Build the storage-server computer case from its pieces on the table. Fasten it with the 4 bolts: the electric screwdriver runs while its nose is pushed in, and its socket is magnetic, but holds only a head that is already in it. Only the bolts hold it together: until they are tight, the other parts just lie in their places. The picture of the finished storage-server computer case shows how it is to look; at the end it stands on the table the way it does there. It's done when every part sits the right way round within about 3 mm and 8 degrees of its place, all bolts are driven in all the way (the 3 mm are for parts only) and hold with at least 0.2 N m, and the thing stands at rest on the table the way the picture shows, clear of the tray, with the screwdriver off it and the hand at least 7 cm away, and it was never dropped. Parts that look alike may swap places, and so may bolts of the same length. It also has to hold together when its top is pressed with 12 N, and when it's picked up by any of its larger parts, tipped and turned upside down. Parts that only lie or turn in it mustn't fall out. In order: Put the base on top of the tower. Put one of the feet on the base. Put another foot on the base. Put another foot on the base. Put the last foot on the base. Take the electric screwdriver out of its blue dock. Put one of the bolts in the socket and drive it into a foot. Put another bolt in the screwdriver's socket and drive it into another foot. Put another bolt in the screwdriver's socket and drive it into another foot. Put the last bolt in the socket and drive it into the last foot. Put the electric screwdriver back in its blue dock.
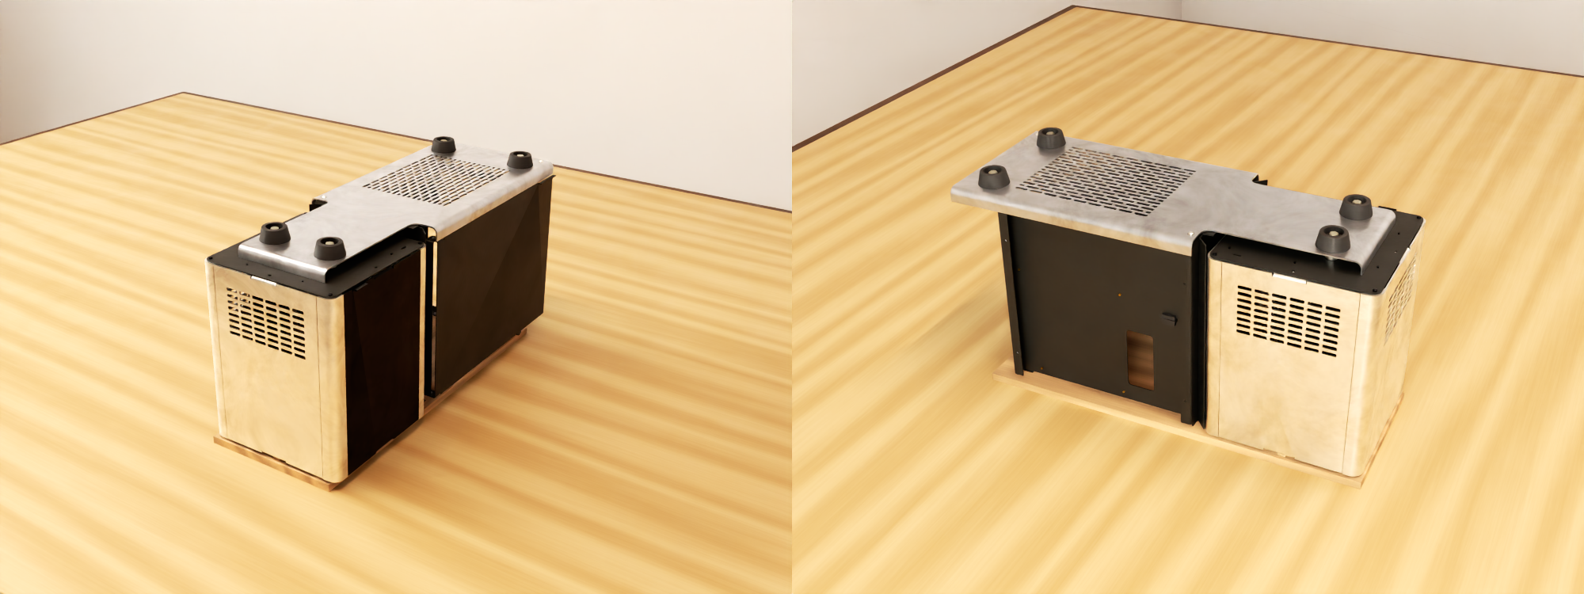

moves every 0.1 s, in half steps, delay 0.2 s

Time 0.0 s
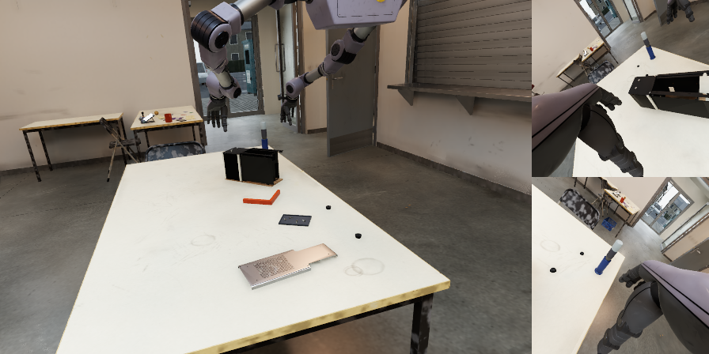C520 R523588721500600500472500596096t515488623i526605624m505606625r484606622l460602603e586502649 L449569614500600500528500404096t515512623i526395624m505394625r484394622l460398603e461482520

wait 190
R502500503501500502500
R504500511505504504500
R510500522511506507500
R516498532519508512500
R523498540523512517500
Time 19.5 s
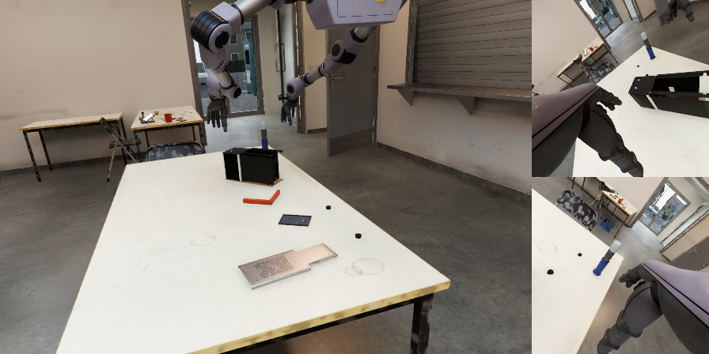C520 R523588722499600501473498596096t515488623i526605624m505606625r484606622l460602603e587502649 L449569614500600500528500404096t515512623i526395624m505394625r484394622l460398603e461482520

R527494547528512521500
R532488551534510527500
R538482545537506532500
R540476537537502536500
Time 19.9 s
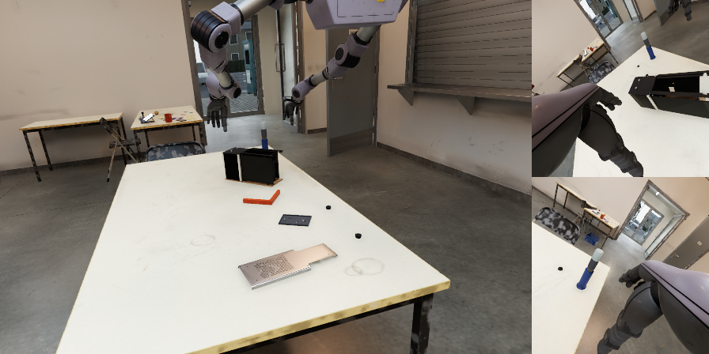C520 R528586732486597522483476596096t515488623i526605624m505606625r484606622l460602603e590507647 L449569614500600500528500404096t515512623i526395624m505394625r484394622l460398603e461482520

R543470526537494541500
R544460512537484541500
R547450498537474536500e556542456
R551424501539464531500
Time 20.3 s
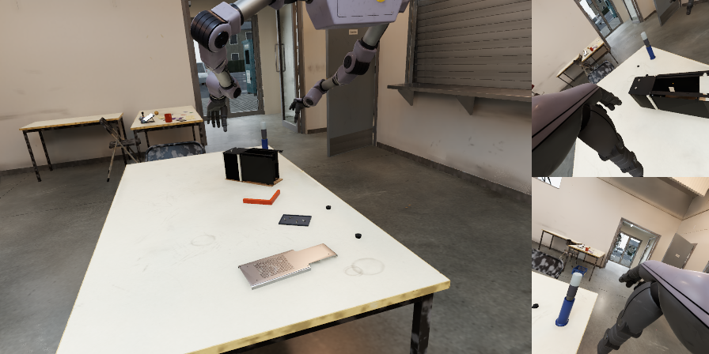C520 R536580740462581545492448585096t515488623i526605624m505606625r484606622l460602603e599515641 L449569614500600500528500404096t515512623i526395624m505394625r484394622l460398603e461481520

R552402502535456521500
R555398499528452509500
R560412484516448495500
R568432470503450482500
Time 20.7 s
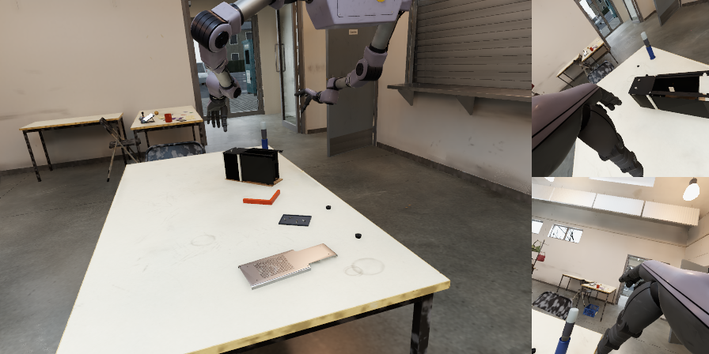C520 R545563741435558549483426565096t515488623i526605624m505606625r484606622l460602603e610522634 L449569614500600500528500404096t515512623i526395624m505394625r484394622l460398603e461482520

R579452461493458472500
R593468458483468462500
R607476462476480454500
R615478466471496450500
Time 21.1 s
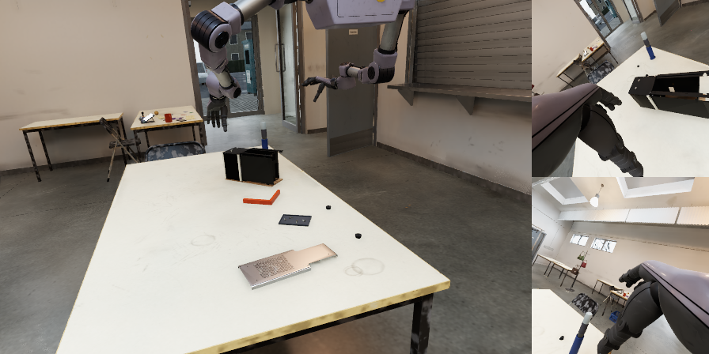C520 R560550733432568526452431554096t515488623i526605624m505606625r484606622l460602603e623525631 L449569614500600500528500404096t515512623i526395624m505394625r484394622l460398603e461482520

R621476470468510449500
R622470471472522451500
R623464473476532454500
R619458473479538459500
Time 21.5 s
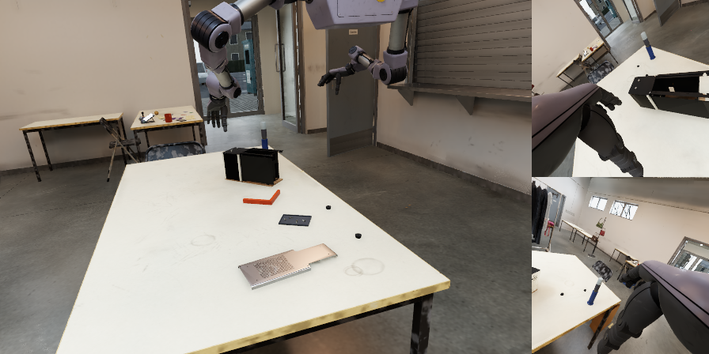C520 R586546724460591508434465566096t515488623i526605624m505606625r484606622l460602603e634526628 L449569614500600500528500404096t515512623i526395624m505394625r484394622l460398603e461482520

R604454477485542465500
R593452477490542471500
R575458478494538478500
R562462480494532482500
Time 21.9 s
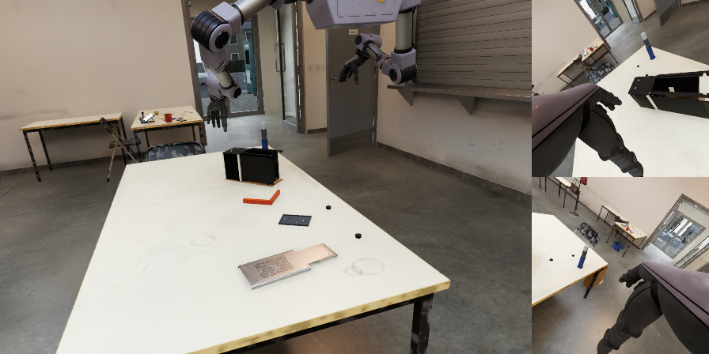C520 R610538718488599502450492586096t515488623i526605624m505606625r484606622l460602603e644526626 L449569614500600500528500404096t515512623i526395624m505394625r484394622l460398603e461482520

R545470486497524488500
R529480490499516491500
R515490494500508496500
hold
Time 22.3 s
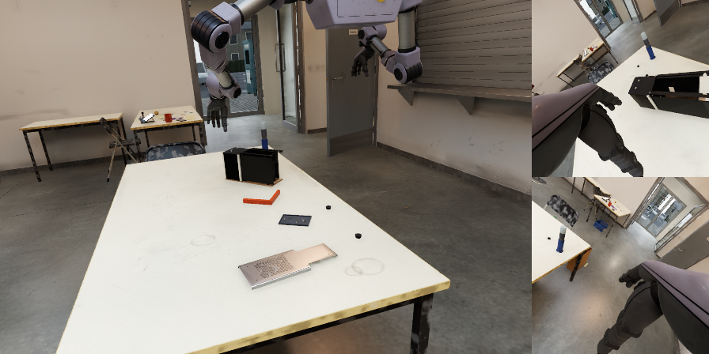C520 R623530714499600501470499595096t515488623i526605624m505606625r484606622l460602603e649525625 L449569614500600500528500404096t515512623i526395624m505394625r484394622l460398603e461482520

hold
R498500501500500500500
hold
hold
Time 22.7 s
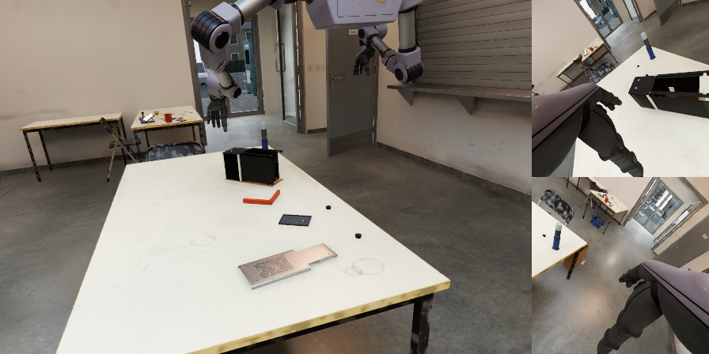C520 R624530714500600501472499596096t515488623i526605624m505606625r484606622l460602603e649525625 L449569614500600500528500404096t515512623i526395624m505394625r484394622l460398603e461482520

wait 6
Lt500499500i500501500m500501500r500501500
L502502503500504500500t500497501i500503501m500504500r500504500l501503501
R500498500 L506506506500512500500i500502501m500503500r500503500l500502501
R500496500 L514510513500520500500i500502501m500502500r500502500l500502501
R500492500 L521512520500530500500m500501500l500501501
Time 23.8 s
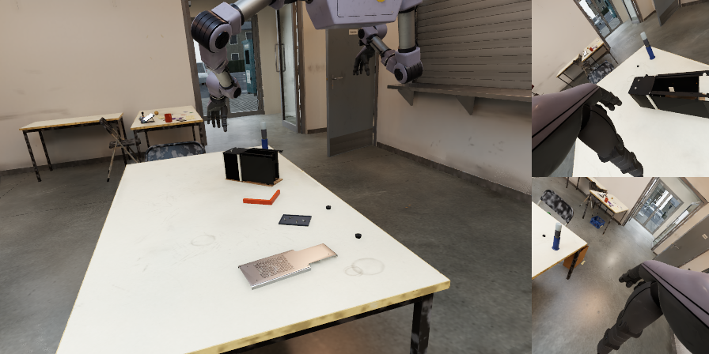C520 R624530714500600501472499596096t515488623i526605624m505606625r484606622l460602603e649525625 L449570614500600500527500404096t515511623i526396625m505395625r484395622l460399604e462482520

R501492502 L525514527500536500500l500501500
R501492502 L525514527500538500500
R500494500 L525516527500540500500
R500494500 L522516526500538500500
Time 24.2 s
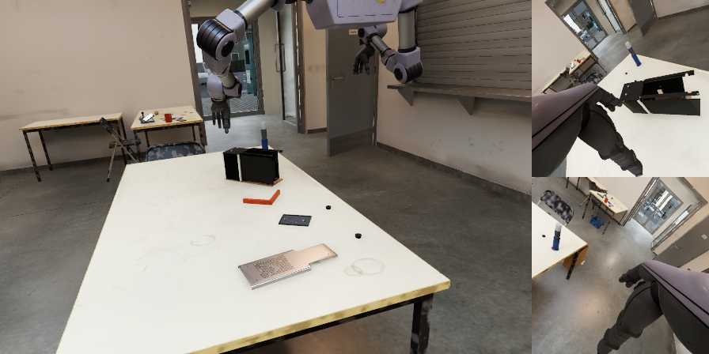C520 R624528714500600501472499596096t515488623i526605624m505606625r484606622l460602603e649525625 L453572618500600500507500400096t515509624i526398626m505397625r484397622l461401605e465488522

R498494501 L521516529500538500500
R498492501 L520512527500538500500
R497490499 L520512527500538500500
R500490500 L522514526500538500500
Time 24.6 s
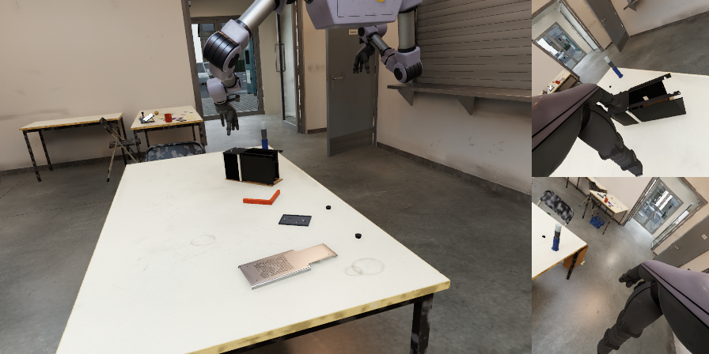C520 R624527714500600501472499596096t515488623i526605624m505606625r484606622l460602603e649525626 L458576624500600500479500402096t515509624i526398626m505398625r484397622l462404606e467497527

R502492499 L524516525500538500500
R502494499 L522516526500538500500
L521516525499536498500
R500502500 L524516525499536498500
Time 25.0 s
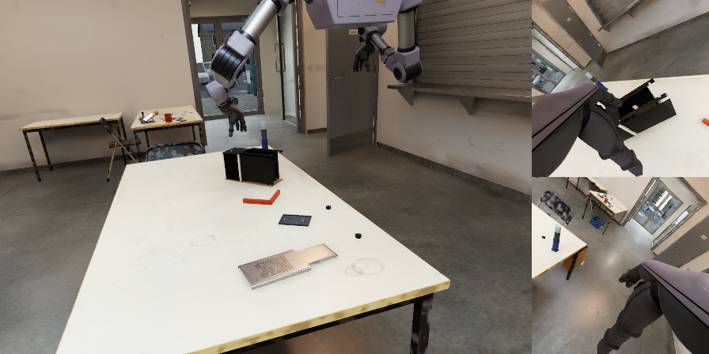C520 R624525714500600501472499596096t515488623i526605624m505606625r484606622l460602603e649525627 L463579630500600501453500412096t515509624i526398626m505398625r484397622l462404606e471506535

R500506500 L523514524500538500500
R500508500 L522512526500538500500
R500506500 L523512528500538500500
R499506498 L525512527500538500500
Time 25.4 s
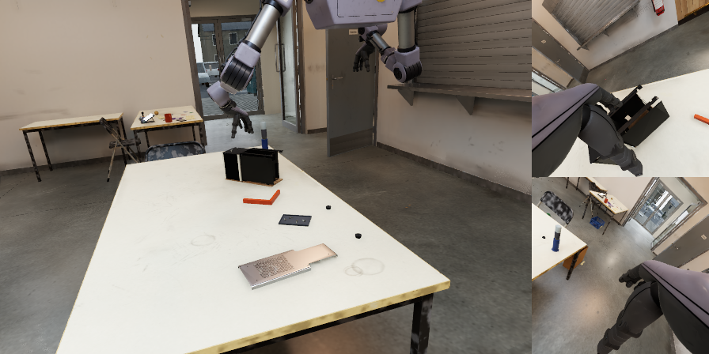C520 R624525714500600501472499596096t515488623i526605624m505606625r484606622l460602603e649525627 L467582635500600500430500428096t515509624i526398626m505398625r484397622l462404606e476514546

R500508500 L527514526500536500500
R500510500 L524514525500536500500
R500508500 L525516527498536501500
R500508500 L525516527498538501500
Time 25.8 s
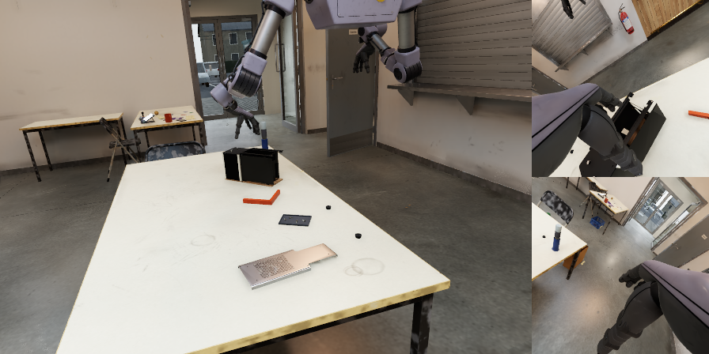C520 R624527714500600501472499596096t515488623i526605624m505606625r484606622l460602603e649525626 L473585641500600501413501450096t515509624i526398626m505398625r484397622l462404606e482521559

R501508502 L528516528500538500500
R501510502 L525514527500538500500
R500508500 L520512523498530501500
R500506500 L516510516498522501500
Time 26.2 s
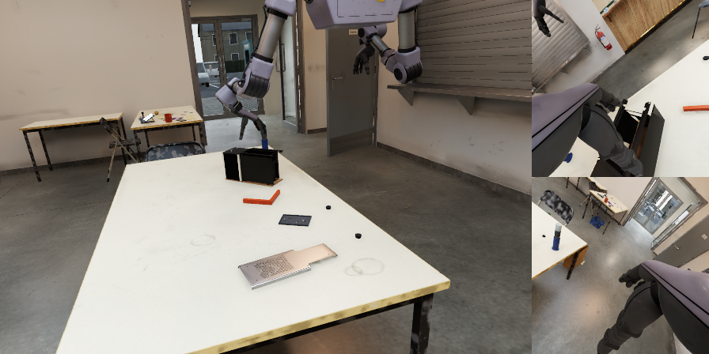C520 R624529714500600501472499596096t515488623i526605624m505606625r484606622l460602603e649525625 L478589646501600501403501476096t515509624i526398626m505398625r484397622l462404606e490525574

L508506507500512500500
hold
hold
hold
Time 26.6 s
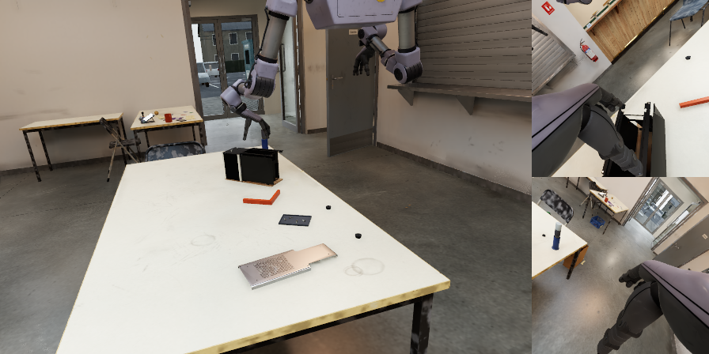C520 R624530714500600501472499596096t515488623i526605624m505606625r484606622l460602603e649525625 L482591650501600500400501493096t515509624i526398626m505398625r484397622l462404606e494525583

L500500500
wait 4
B497500497
B492501494
B486501490
B481501487
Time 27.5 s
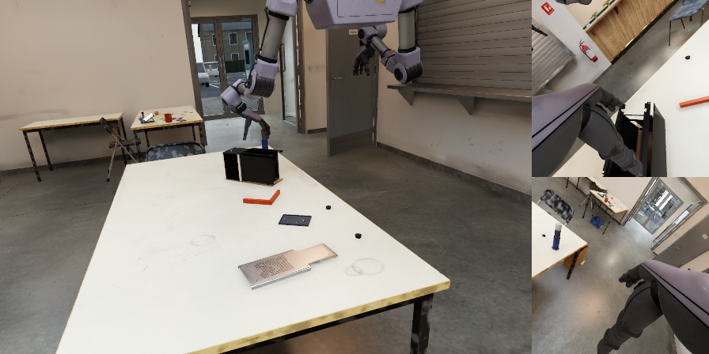C520 R624530714500600501472499596096t515488623i526605624m505606625r484606622l460602603e649525624 L482590650501600500400501494096t515509624i526398626m505398625r484397622l462404606e494525583

B477502483
B472503479
B467503475
B463503473
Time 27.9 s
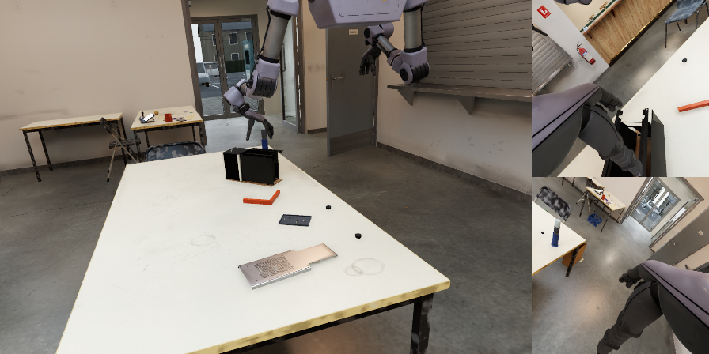C520 R631530704500600501476499597096t515488623i526605624m505606625r484606622l460602603e652525614 L486591646501600500400501497096t515509624i526398626m505398625r484397622l462404606e496525579

B459504470
B454505466
B450506463
B447506461
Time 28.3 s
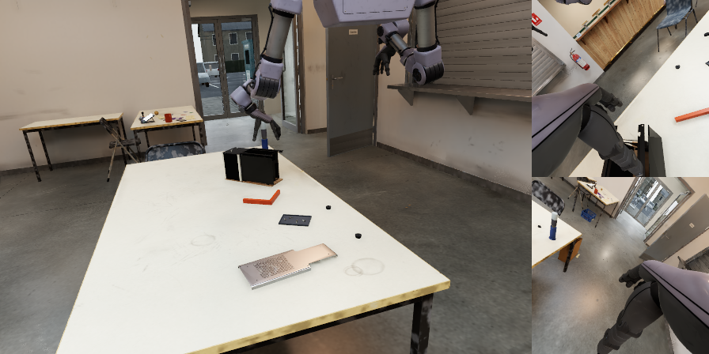C520 R644530685500600501483499599096t515488623i526605624m505606625r484606622l460602603e658525593 L495591638501600500400501505096t515509624i526398626m505398625r484397622l462404606e499525571

B444506458
B441506456
B437507453
B435508452
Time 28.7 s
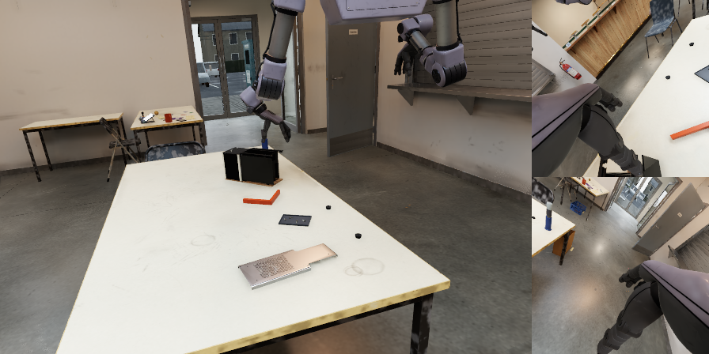C520 R657530659500600501493499600096t515488623i526605624m505606625r484606622l460602603e663525562 L505591627501600500401501515096t515509624i526398626m505398625r484397622l462404606e503525558

L498500501500500500500 B432508450
L499500498 B430508448
B429509447
B426509445
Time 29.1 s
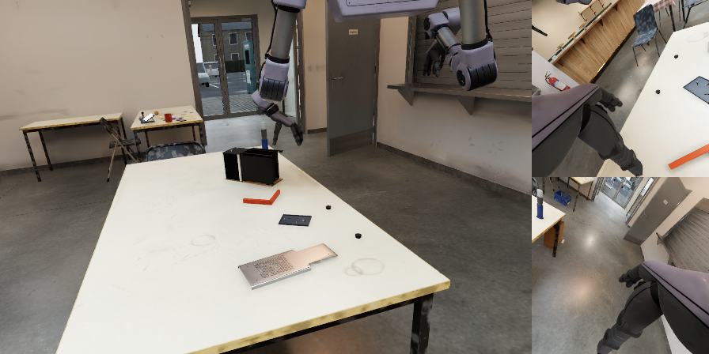C520 R674530614500600501509499600096t515488623i526605624m505606625r484606622l460602603e664525522 L518591607501600500405501531096t515509624i526398626m505398625r484397622l462404606e505525541

B425509444
B424509443
B424510444
B422510443
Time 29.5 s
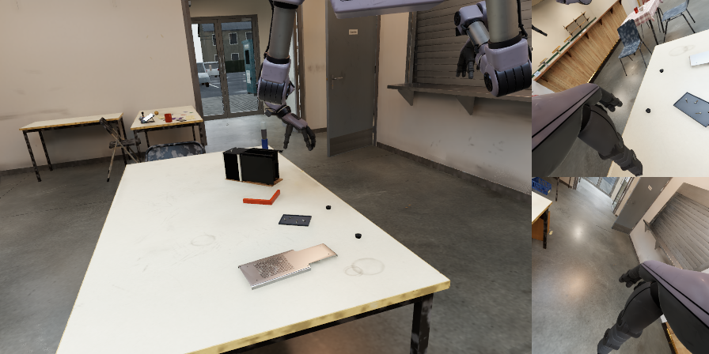C520 R683530567500600501525499597096t515488623i526605624m505606625r484606622l460602603e659525478 L528590586501600500411501546096t515509624i526398626m505398625r484397622l462404606e505525522

B423510443
B425509444
B424509443
B426509444
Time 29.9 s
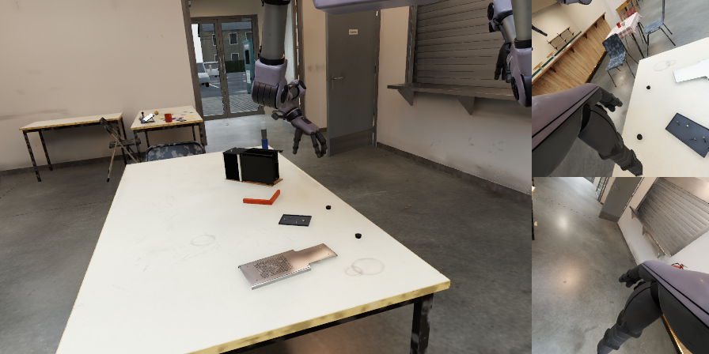C520 R684530523500600501539499592096t515488623i526605624m505606625r484606622l460602603e645525434 L534591564500600499419501558096t515509624i526398626m505398625r484397622l462404606e501525503

B428509446
B428509447
B431508449
B434508451
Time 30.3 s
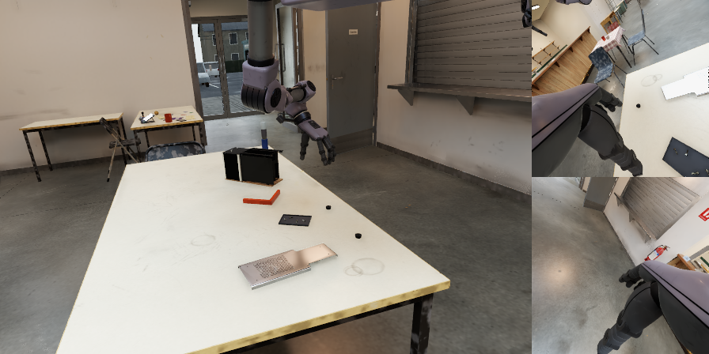C520 R678530469500600501556499583096t515488623i526605624m505606625r484606622l460602603e625525392 L537590537500600500431500572096t515509624i526398626m505398625r484397622l462404606e494525485

B435508451
B439507455
B442506457
B445506459
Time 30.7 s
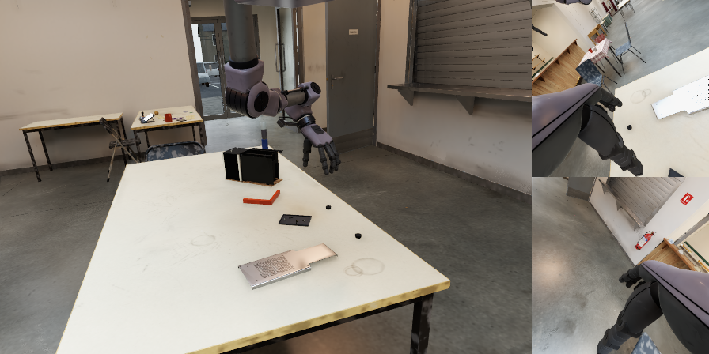C520 R665530427500600501567499574096t515488623i526605624m505606625r484606622l460602603e602525359 L536591515500600499442501582096t515509624i526398626m505398625r484397622l462404606e486525470

B448505461
B451505464
B457504468
B461504471
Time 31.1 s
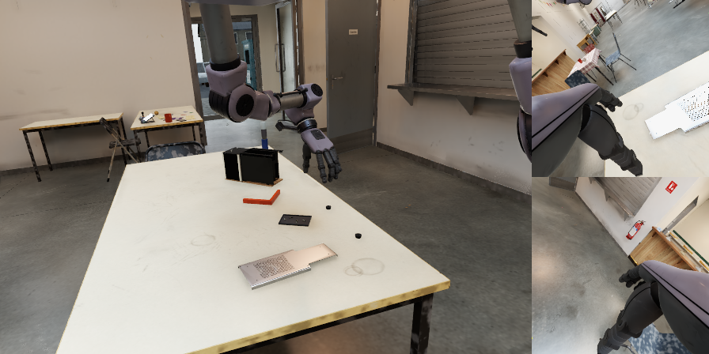C520 R649530394500600501576499565096t515488623i526605624m505606625r484606622l460602603e579525334 L532591497500600500453501588096t515509624i526398626m505398625r484397622l462404606e477525459

B465504474
B470503478
B474502480
B479501484
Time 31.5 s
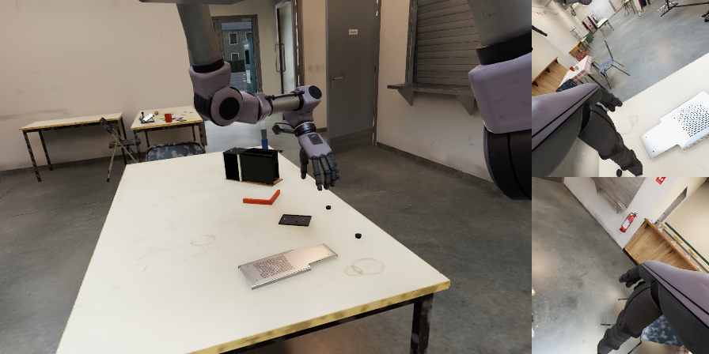C520 R636530372501600501581499558096t515488623i526605624m505606625r484606622l460602603e560525319 L528591485500600499461501592096t515509624i526398626m505398625r484397622l462404606e470525451

B484501488
B489501492
B494501495
hold
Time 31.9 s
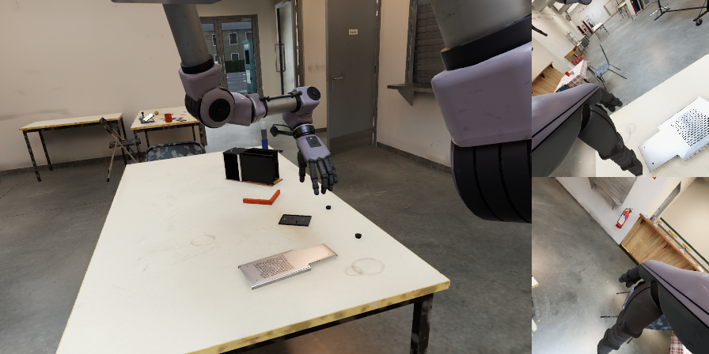C520 R628530360501600500584499554096t515488623i526605624m505606625r484606622l460602603e550525310 L526591478500600499465501594096t515509624i526398626m505398625r484397622l462404606e466525447

hold
hold
hold
hold
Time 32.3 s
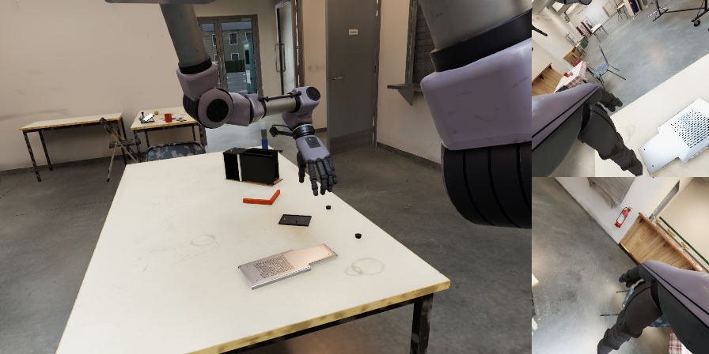C520 R627530358501600500584499554096t515488623i526605624m505606625r484606622l460602603e548525309 L526591477500600499466501594096t515509624i526398626m505398625r484397622l462404606e465525447

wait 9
R500504500 L500504500
R500514500e500514500 L500514500e500514500
R500526500e500528500 L500526500e500528500
R500536500e503540501 L500536500e498540501
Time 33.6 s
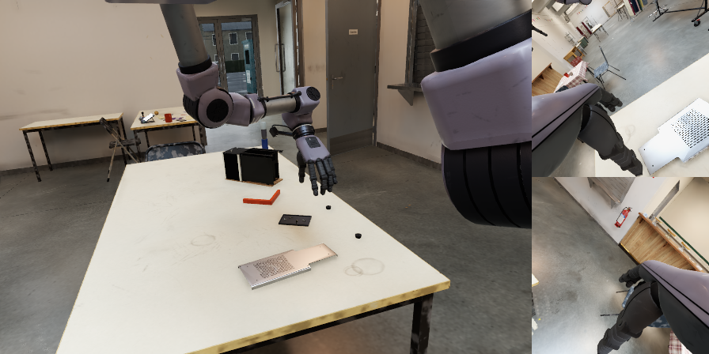C520 R627530358501600500584499554096t515488623i526605624m505606625r484606622l460602603e548525309 L526591477500600499466501594096t515509624i526398626m505398625r484397622l462404606e466525447

R500544500e502548499 L500546500e498548501
R500556500e500556500 L500554500e500558500
R500564500e500566500 L500564500e498566501
R500570500e504576500 L500568500e498576501
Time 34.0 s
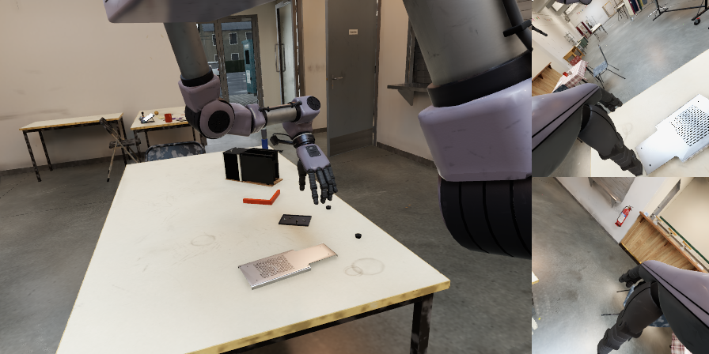C520 R627538358501600500584499554096t515488623i526605624m505606625r484606622l460602603e548533309 L526598477500600499466501594096t515509624i526398626m505398625r484397622l462404606e466533447

R500570500e509584499 L500570500e494586501
R499574498e512594500 L502574499e492598502
R497570499e518600499 L503570501e490606503
R498566501e523606500 L503564501e487612505
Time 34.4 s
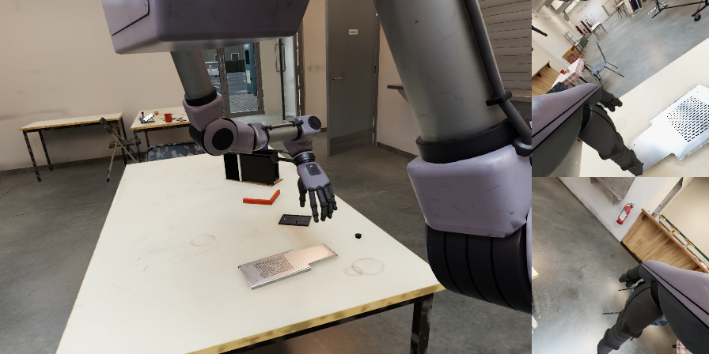C520 R627550358500600500584500554096t515488623i526605624m505606625r484606622l460602603e546544309 L526611477501600500466500594096t515509624i526398626m505398625r484397622l462404606e467543446

R500560500e528608500 L501558502e482616506
R499552498e531606498 L501552502e481616507
R499540498e534600499 L502542503e481610507
R499530498e534590499 L502532503e481600507
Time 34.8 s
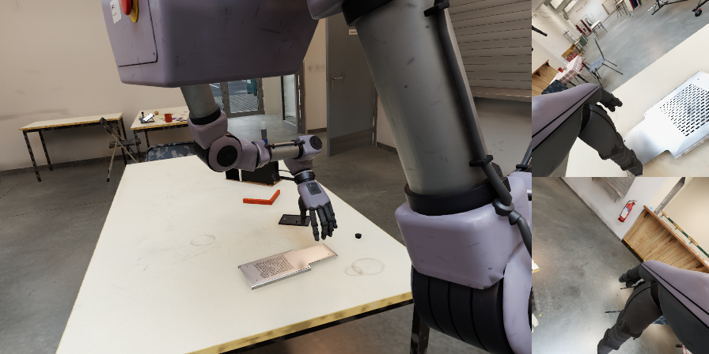C520 R627566358500600500584500554096t515488623i526605624m505606625r484606622l460602603e544554310 L526627477501600500465500594096t515509624i526398626m505398625r484397622l462404606e468553446

R500516500e532574500 L502518503e481584507
Re528554500 Le484564505
Re522538499 L503502501e489544504
hold
